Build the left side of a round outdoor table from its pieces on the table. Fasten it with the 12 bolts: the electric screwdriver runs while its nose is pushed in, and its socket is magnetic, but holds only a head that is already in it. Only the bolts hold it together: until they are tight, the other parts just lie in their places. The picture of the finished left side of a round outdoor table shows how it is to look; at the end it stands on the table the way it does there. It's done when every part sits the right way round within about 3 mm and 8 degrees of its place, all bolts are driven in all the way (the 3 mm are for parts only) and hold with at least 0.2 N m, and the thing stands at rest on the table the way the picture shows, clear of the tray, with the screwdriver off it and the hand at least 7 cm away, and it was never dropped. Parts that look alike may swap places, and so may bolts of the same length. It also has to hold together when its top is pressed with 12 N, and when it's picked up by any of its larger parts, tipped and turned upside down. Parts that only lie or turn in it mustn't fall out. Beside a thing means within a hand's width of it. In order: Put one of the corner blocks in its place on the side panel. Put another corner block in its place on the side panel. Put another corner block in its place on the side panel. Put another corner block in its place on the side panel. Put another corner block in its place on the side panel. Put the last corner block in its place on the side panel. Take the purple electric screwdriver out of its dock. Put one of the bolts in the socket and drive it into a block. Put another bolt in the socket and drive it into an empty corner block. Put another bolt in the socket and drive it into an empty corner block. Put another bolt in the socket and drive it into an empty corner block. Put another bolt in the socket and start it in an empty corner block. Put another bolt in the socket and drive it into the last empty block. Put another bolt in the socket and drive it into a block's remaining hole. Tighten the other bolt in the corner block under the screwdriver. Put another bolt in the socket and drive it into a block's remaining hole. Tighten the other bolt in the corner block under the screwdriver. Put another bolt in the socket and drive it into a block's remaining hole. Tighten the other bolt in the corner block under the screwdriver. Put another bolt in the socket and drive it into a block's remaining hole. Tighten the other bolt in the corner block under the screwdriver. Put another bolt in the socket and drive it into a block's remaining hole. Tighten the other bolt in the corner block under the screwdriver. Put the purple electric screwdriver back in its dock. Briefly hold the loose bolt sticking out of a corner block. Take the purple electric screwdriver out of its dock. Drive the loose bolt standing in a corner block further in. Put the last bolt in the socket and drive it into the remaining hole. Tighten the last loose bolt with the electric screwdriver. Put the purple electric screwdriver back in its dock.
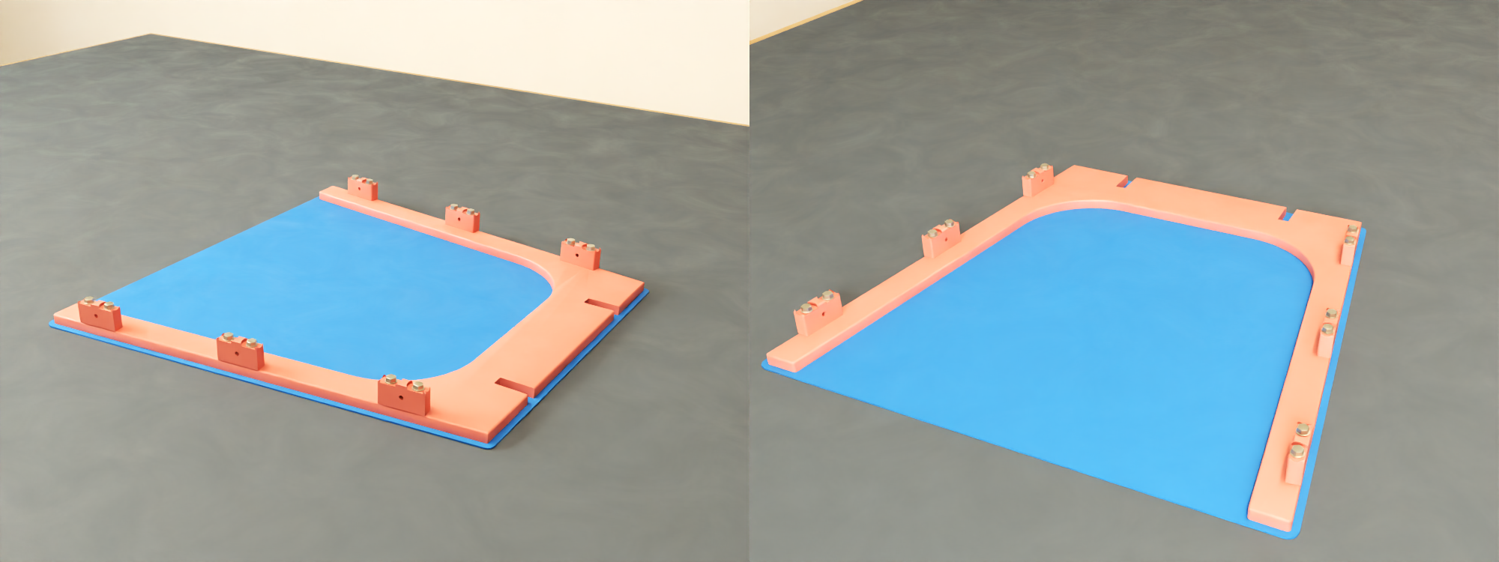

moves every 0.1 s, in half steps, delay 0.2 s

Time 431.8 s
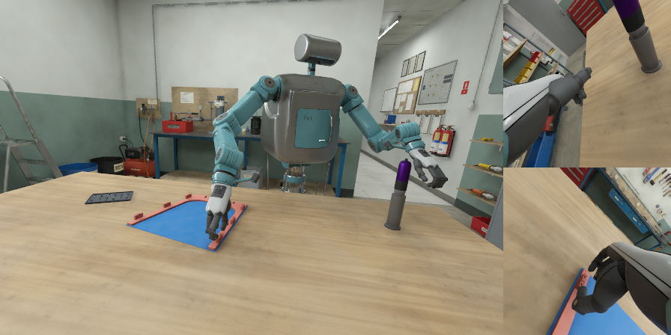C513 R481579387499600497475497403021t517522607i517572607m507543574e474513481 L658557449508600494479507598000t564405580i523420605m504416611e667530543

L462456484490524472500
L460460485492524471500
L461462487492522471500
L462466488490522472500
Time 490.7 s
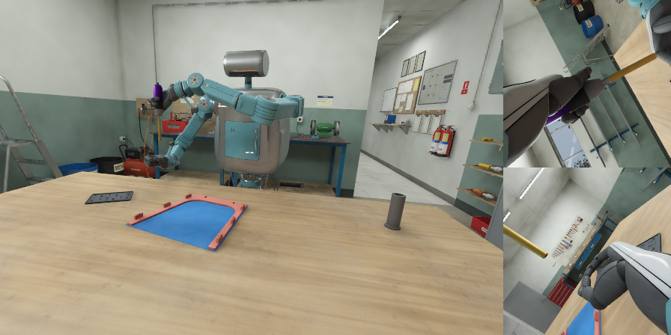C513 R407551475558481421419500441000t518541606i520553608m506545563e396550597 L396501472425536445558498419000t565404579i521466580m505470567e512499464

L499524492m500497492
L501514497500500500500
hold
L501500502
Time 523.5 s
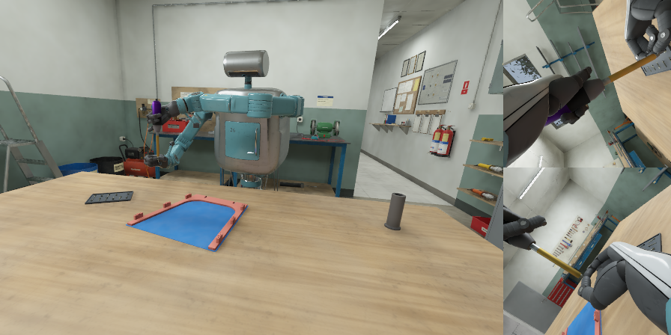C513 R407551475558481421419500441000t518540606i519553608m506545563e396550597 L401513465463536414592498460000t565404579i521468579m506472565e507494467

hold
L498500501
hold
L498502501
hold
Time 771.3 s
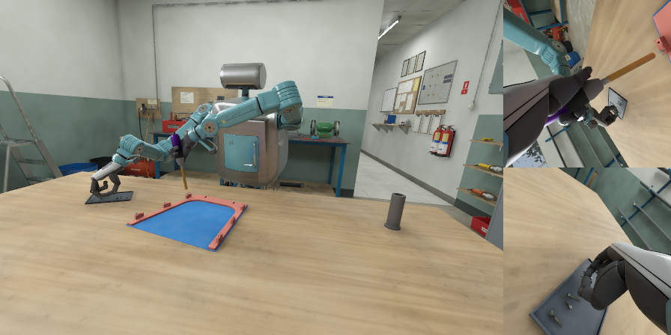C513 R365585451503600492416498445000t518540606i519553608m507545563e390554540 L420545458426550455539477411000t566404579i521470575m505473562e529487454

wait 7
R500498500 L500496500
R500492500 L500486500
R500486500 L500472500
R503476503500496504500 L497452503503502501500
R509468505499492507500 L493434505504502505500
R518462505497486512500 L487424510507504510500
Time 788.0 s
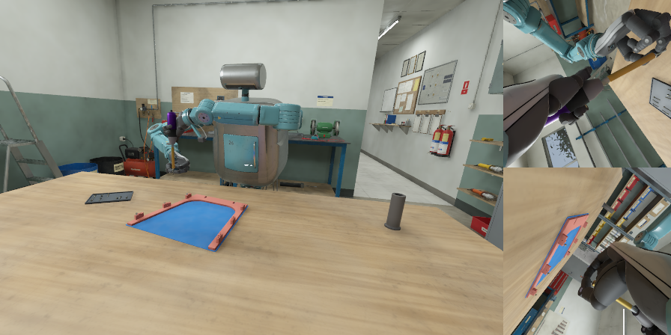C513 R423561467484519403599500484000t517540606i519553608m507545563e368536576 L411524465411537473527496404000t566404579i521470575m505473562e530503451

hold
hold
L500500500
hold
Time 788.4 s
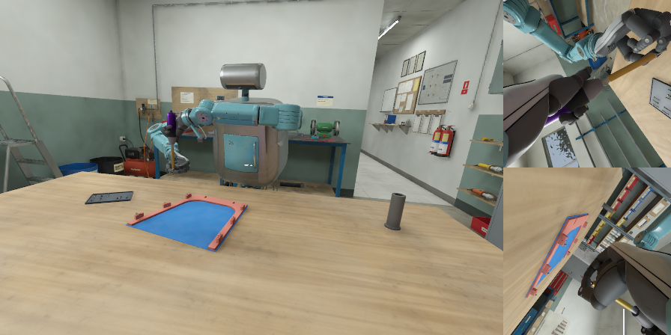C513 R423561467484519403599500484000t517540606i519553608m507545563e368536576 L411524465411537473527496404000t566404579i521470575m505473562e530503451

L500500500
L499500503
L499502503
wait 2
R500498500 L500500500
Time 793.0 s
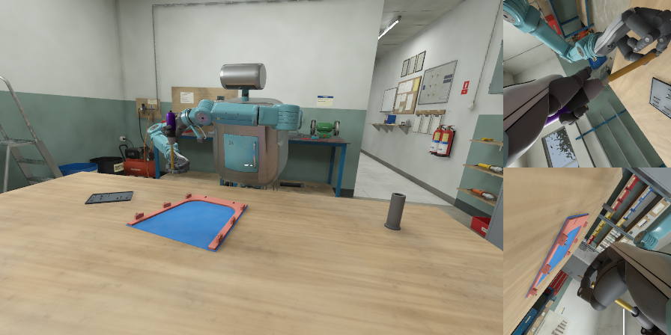C513 R423562467484519403599500484000t518538606i519554608m507545563e368536576 L410524465411537473527496404000t566404579i521470575m505473562e529503451

Rt500496500m500498507
Rm500500506
Rm500500506
Rm500501503 L501496502
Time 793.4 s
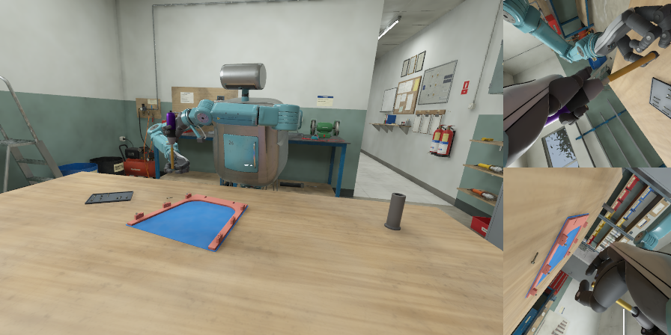C513 R423562467484519403599500484005t518532606i518561608m507543570e368536576 L410524465411537473527496404000t566404579i521470575m505473562e529503451

Rm500500502
L502490499
L504484498
R502500505 L510478493500496500500
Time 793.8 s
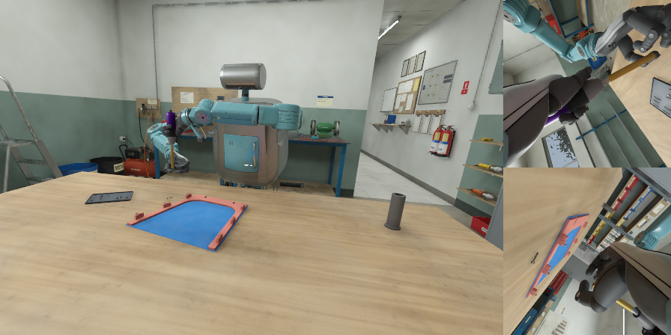C513 R423562467484519403599500484005t518532606i518561608m507543573e368536576 L411523465411537473527496404000t566404579i521470575m505473562e529503451

R504500514 L520480487500492500500
R503498523 L536484473501488497500
R502498534501504497500 L549494458501482497500
R499498538499508494500t500504500i501496500 L558504448500478500500e565466498
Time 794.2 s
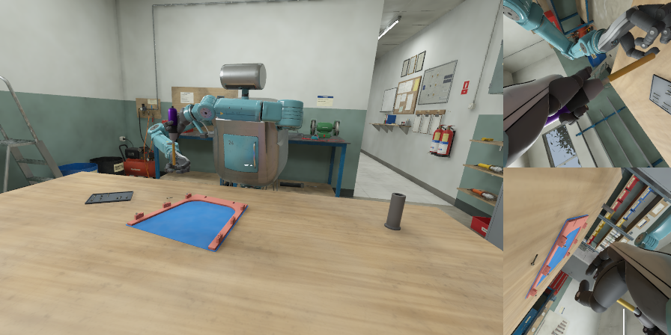C513 R424562470484519403599500484005t518532606i518561608m507543574e368535578 L415519462413537468533496406000t566404579i521470575m505473562e535499450

R492500532500512489500t500502499i500498499 L566512442500474500500
R487504519501518482500t500504498i500496498m500500498 L569516439502472499500
R480506504501524478500t500505498i500496498m500500497 L571522438501472497500
R475506493500528476500m500500497 L570524436499472498500
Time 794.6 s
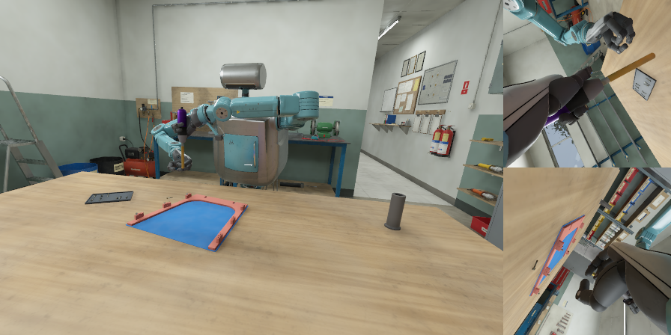C513 R422562476477521405596492475001t518535605i518559607m507543573e370538587 L429522449420537453550496413000t566404579i521470575m505473562e549491450

R472506491500528476500m500500497 L570520436499472498500
R471506489499528474500t500502500i500498500m500500497 L568520437502472499500e538450521
R472508486499528474500t500502500i500498500m500500497 L567520435502472499500
R474508485501530473500i500497500m500500497e519536494 L569522434499472498500
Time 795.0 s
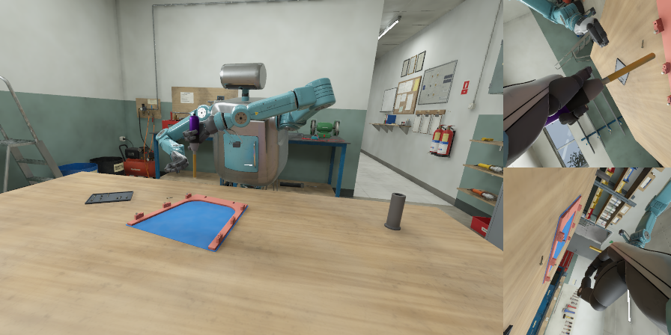C513 R415563475463527411586474456000t518539604i519555606m507543569e375546590 L444526435431536437566496425000t566404579i521470575m505473562e559481454

R472510486502530475500t499497502i499503502m499500506 L571520433499472498500
R472508486500528476500 L569518434501472497500
R470506487500528476500t500497502 L568516437502472499500
R470506487501528473500 L563518444500474500500
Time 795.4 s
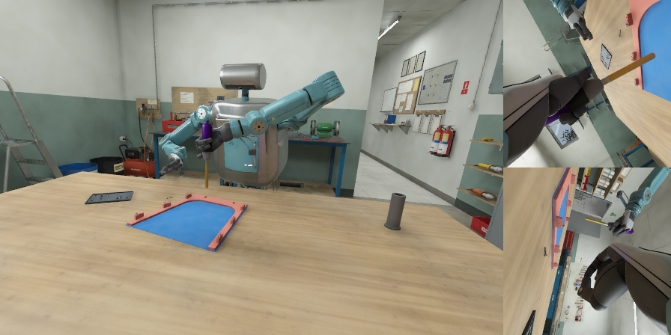C513 R409566472451536421568460439000t517538606i519556607m506543572e380553588 L460531420445536425580496440000t566404579i521470575m505473562e566476458

R469506485501528473500m500501501 L557516451499476498500e518498507
R471506484500528476500 L545512463501482497500
R471504484500528476500 L531510477502488499500
R469506485501528473500 L518504486500492500500
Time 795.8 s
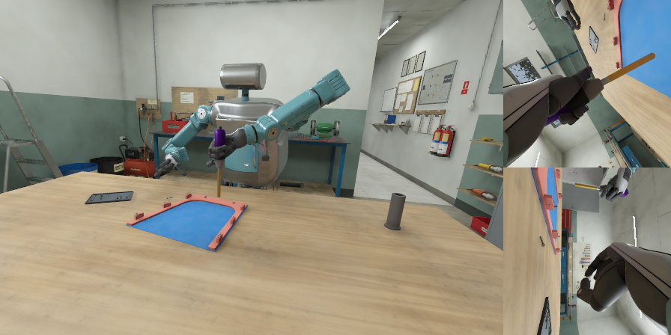C513 R402567469444547432545449427000t518537607i518558608m506543574e385559585 L473535409459536417589496454000t566404579i521470575m505473562e571476459

R468508488501528473500 L507500495
R468506488500528476500
R470506487500528476500 L499500503502500499500
R469508485502530475500
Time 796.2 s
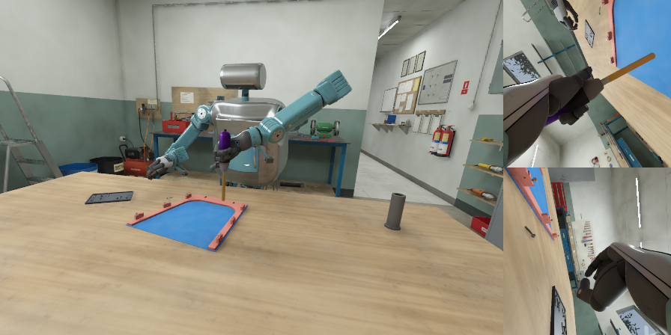C513 R395569467441559445519443420000t518537607i518558608m506543574e390565580 L475535407462536415590496457000t566404579i521470575m505473562e571476459

R470508487502528475500e521518462 L500498500
R470506487500528476500
R470506487499528474500 L500498500
R468504486501528473500
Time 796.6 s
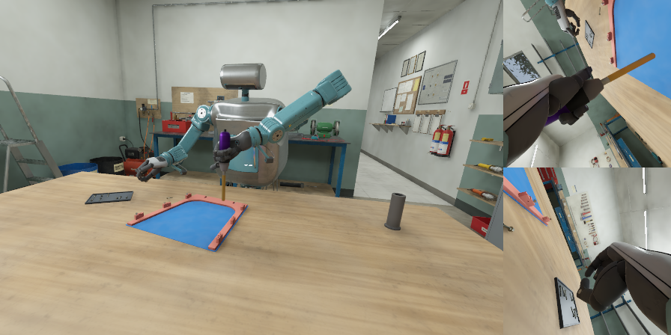C513 R388572464443570457490443418000t518537607i518558608m506543574e395569572 L475535407462536415590496457000t566404579i521470575m505473562e571476459

R468506486502528475500
R468504486502528475500
R468502488500528476500
R468500488499528474500
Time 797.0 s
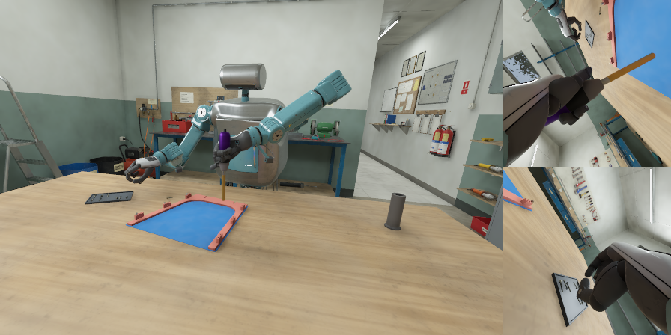C513 R381573462450581470463448423000t518537607i518558608m506543574e400571563 L475535407462536415590496457000t566404579i521470575m505473562e571476459

R466500487501528473500e511492451
R466498487502528475500
R468498486500528476500
R468500486500528476500
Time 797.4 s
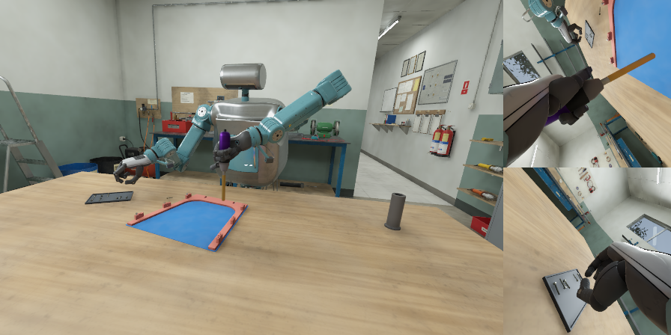C513 R375574460462590479438459433000t518537607i518558608m506543574e403570553 L475535407462536415590496457000t566404579i521470575m505473562e571476459

R466500487502528475500
R464504488502528475500
R466508487500528476500
R468512486499528474500
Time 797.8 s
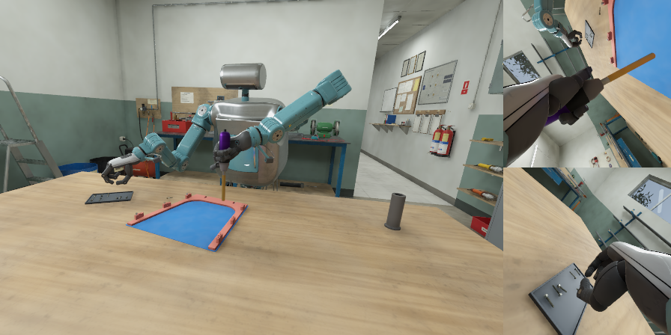C513 R368575457476596487419473448000t518537607i518558608m506543574e405567542 L475535407462536415590496457000t566404579i521470575m505473562e571476459

R467516489501528473500e496472460
R469518490501526478500e482468469
R472516491500524480500
R477512493500518485500
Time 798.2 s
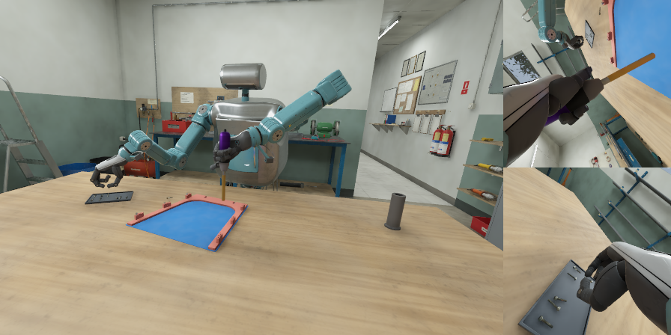C513 R362578454493599491407490466000t518537607i518558608m506543574e404561534 L475535407462536415590496457000t566404579i521470575m505473562e571476459

R485510496500512489500
R490506498499508494500
hold
R500500500500500500500
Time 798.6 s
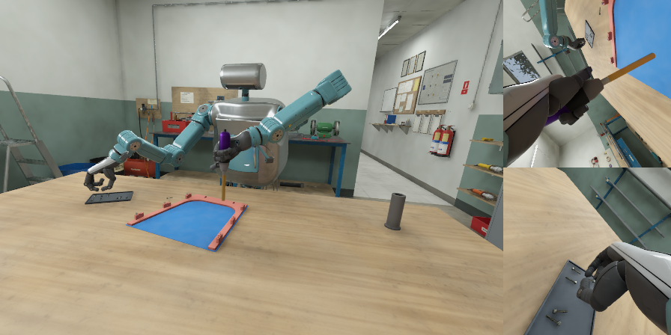C513 R358581453501600491403499476000t518537607i518558608m506543574e403557530 L475535407462536415590496457000t566404579i521470575m505473562e571476459

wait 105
R500498500
R508492503500498500500
R520484506497494499500
R538476512497488497500e499516518
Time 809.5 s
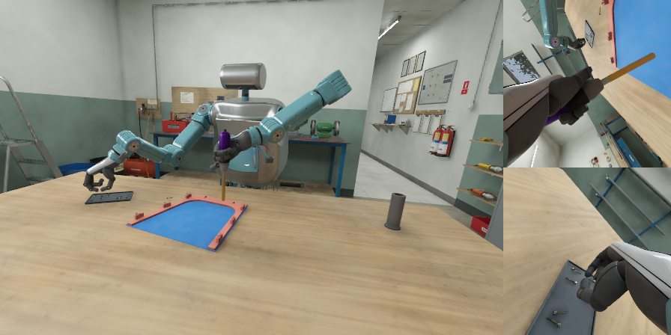C513 R358580453501600491403499476000t518537607i518558608m506543574e403557530 L475535407462536415590496457000t566404579i521470575m505473562e571476459

R554470518494482496500
R573470522493476494500
R587474525491472495500
R595484528491470495500e513532540
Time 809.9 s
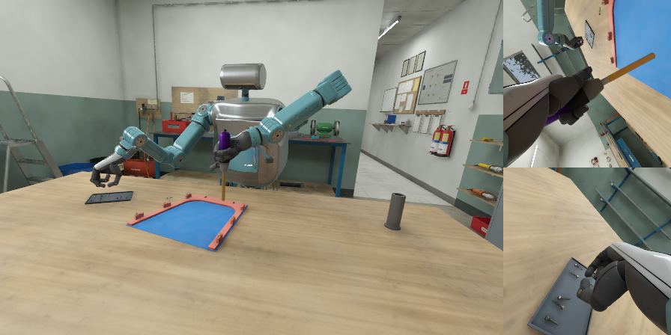C513 R368575456504599488406499466000t518537607i518558608m506543574e404562535 L475535407462536415590496457000t566404579i521470575m505473562e571476459

R599496531490470493500e504528549
R600506532490470493500
R599514531492468492500
R590522526492472492500
